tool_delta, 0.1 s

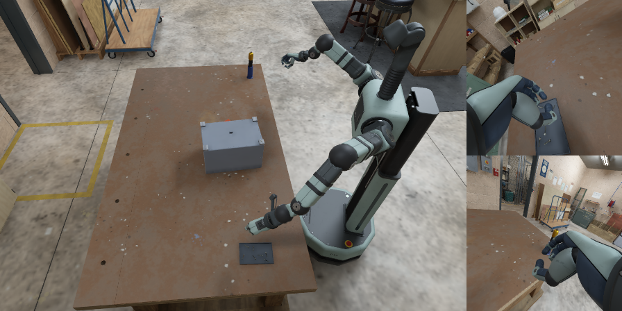R 310 972 1603, -57 81 -14, -50 -20 84, 5, tips 14 26 91, 15 52 92, 5 36 62, -8 34 55. L 93 1118 593, 0 94 33, 94 -11 32, 5, tips 15 -27 91, 15 -51 92, 6 -37 62, -9 -34 55. Base. Camera 1251, 0 75 67, 100 0 0

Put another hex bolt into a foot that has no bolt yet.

R500500500500500500499t500500500i500500500m500500500r500500499 L458484519507486488495t501487492i503517490m500500497r500500498 B500500500
